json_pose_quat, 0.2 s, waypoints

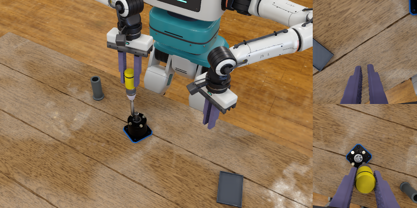R 482 20 239, 12 2 -99, 14 -99 0, 34. L 443 291 148, 0 0 -100, -42 -91 0, 12. Base. Camera 1085 457 945, -58 -33 -74, -49 87 0
{"right": {"position": [0.482, 0.020, 0.239], "rotation": [0.004, -0.996, -0.072, -0.060], "gripper": 0.034}, "left": {"position": [0.443, 0.291, 0.148], "rotation": [0.000, 0.977, -0.214, 0.000], "gripper": 0.012}, "base": [0.000, 0.000, 0.000]}

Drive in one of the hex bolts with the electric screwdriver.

{"right": {"position": [0.482, 0.020, 0.236], "gripper": 0.024}}
